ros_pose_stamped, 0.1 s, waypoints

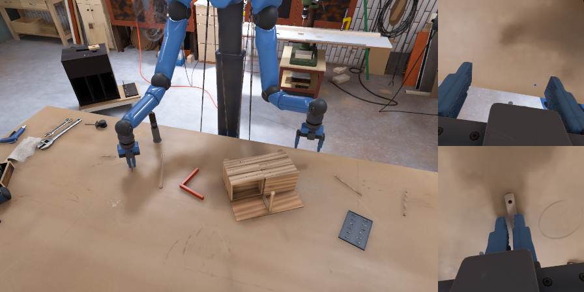R 637 -309 16, 4 -6 -100, 56 -82 7, 10. L 375 511 98, 0 1 -100, 0 -100 -1, 94. Base. Camera 1396 368 948, -72 -21 -67, -27 96 -1
right_pose: {position: {x: 0.6372, y: -0.3086, z: 0.0164}, orientation: {x: 0.955, y: 0.295, z: 0.010, w: 0.034}}
right_gripper: {position: 0.0104}
left_pose: {position: {x: 0.3747, y: 0.5108, z: 0.0978}, orientation: {x: -1.000, y: -0.001, z: -0.002, w: 0.006}}
left_gripper: {position: 0.0940}
base: {forward: 0.0000, left: 0.0000, turn_left: 0.000}

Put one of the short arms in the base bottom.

right_pose: {position: {x: 0.6393, y: -0.3111, z: 0.0109}, orientation: {x: 0.955, y: 0.294, z: 0.009, w: 0.033}}
right_gripper: {position: 0.0102}
left_pose: {position: {x: 0.3748, y: 0.5108, z: 0.0977}, orientation: {x: -1.000, y: -0.001, z: -0.002, w: 0.006}}
